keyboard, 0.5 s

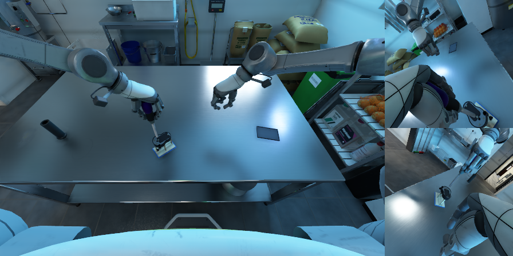R 128 439 450, 0 100 0, -98 0 -18, 4, tips 17 36 122, 19 65 124, 7 47 80, -11 43 72. L -158 394 362, -7 100 2, -94 -6 -34, 20, tips 16 -32 133, 26 -69 135, 7 -68 134, -11 -46 60. Base. Head 0 52. Camera 641, 0 79 61, 100 0 0

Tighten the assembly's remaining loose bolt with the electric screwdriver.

L> a1 f12 s2 x15
